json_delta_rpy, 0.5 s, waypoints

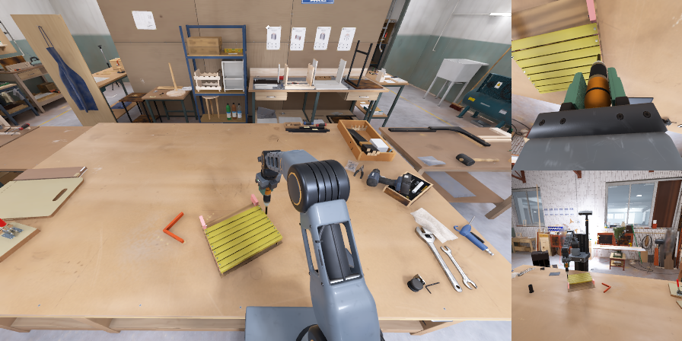R 612 126 1016, 14 8 -99, 51 -86 1, 35. Base. Camera 25 167 1620, 76 1 -65, 1 -100 0

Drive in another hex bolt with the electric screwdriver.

{"arm": {"position": {"x": 24.0, "y": 15.4, "z": 0.9}, "rotation": {"roll": 0.0, "pitch": -0.5, "yaw": 1.1}, "grip": 0.26}, "base": {"forward": 0.0, "left": 0.0, "turn_left": -0.1}}
